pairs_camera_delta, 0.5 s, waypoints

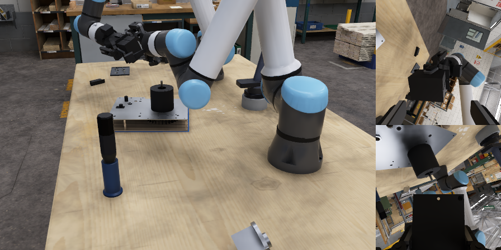R -216 -278 1273, 73 44 -52, 67 -63 40, 54. L -166 -267 1170, -54 -17 82, -41 -80 -44, 85. Camera 510, 0 -91 -41

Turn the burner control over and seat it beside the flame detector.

R: position x=+3 y=-7 z=-40 rotation rx=-6.0 ry=+9.8 rz=-0.6 grip=-10 | L: position x=-1 y=+0 z=+1 rotation rx=+0.4 ry=+0.0 rz=+0.3 grip=+1
